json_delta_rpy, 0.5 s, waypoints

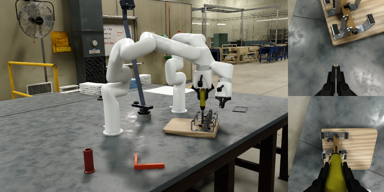R 484 24 226, 1 -1 -100, -90 -43 -1, 33. L 456 294 119, 7 -38 -92, -98 -17 0, 3. Camera 1361 -1286 538, -71 68 -19, 69 72 -4

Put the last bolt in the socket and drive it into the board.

{"right": {"position": {"x": 0.3, "y": 0.9, "z": 48.2}, "rotation": {"roll": 0.1, "pitch": -0.3, "yaw": 0.0}, "grip": 0.00}, "left": {"position": {"x": 0.3, "y": 0.2, "z": 0.0}, "grip": 0.00}}
